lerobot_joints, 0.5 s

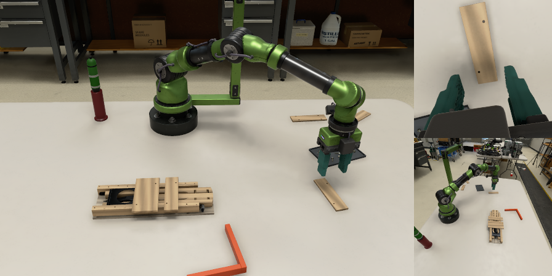R joints -43 58 16 50 -40 88 18, 371 445 81, 0 0 -100, 21 -98 0, 51. Camera 1177 86 723, -83 2 -56, 3 100 0
{"j1.pos": -43.2, "j2.pos": 57.6, "j3.pos": 16.4, "j4.pos": 50.3, "j5.pos": -40.0, "j6.pos": 87.5, "j7.pos": 18.5, "grip.pos": 54}

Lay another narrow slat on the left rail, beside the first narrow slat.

{"j1.pos": -43.2, "j2.pos": 60.0, "j3.pos": 16.2, "j4.pos": 48.9, "j5.pos": -39.8, "j6.pos": 86.1, "j7.pos": 18.6, "grip.pos": 54}
